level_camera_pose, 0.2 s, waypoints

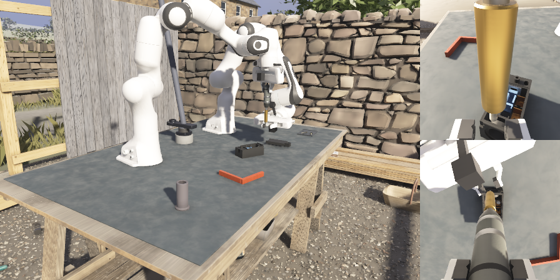R 283 169 1567, 2 100 -1, 48 -1 -88, 31. L 297 355 1575, -58 19 -79, -80 2 60, 24. Camera 490, 0 27 96, 100 -2 0
R571542642502600499548499412031 L574589644442519421420502560024

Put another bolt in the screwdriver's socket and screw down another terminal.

R567542639502600499548499412000 L577589647441519421420503560024
